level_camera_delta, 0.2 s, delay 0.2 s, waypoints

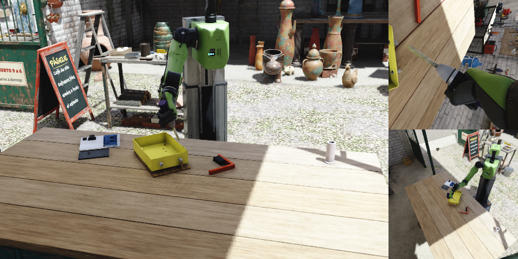R -172 574 1530, -71 55 -44, 65 28 -70, 0, tips 37 64 103, 20 35 72, 6 34 71, -9 30 67. Base. Camera 1590, -1 37 93, 100 3 0

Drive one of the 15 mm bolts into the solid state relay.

R480498508500500499500t496509494i501508482m499510482r499512482 B500500610
